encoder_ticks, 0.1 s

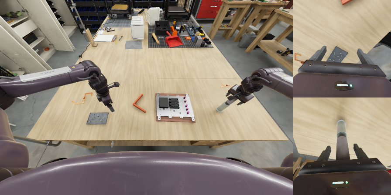R joints 88 72 -108 71 -60 -13 150, 508 -609 154, 19 -32 -93, 87 50 0, 74. L joints 89 50 -105 99 -74 -3 -104, 473 246 152, 0 0 -100, -88 -47 0, 102. Torso joints 784. Base. Head 0 55. Camera 128 -2 724, 57 0 -82, 0 -100 0
3047,2867,822,2857,1368,1895,3752,74,3059,2621,855,3172,1203,2011,863,102,784,0,0,2048,2047,2673

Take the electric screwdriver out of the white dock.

3048,2868,822,2857,1366,1896,3749,34,3059,2621,855,3173,1203,2011,863,102,784,0,0,2048,2047,2673
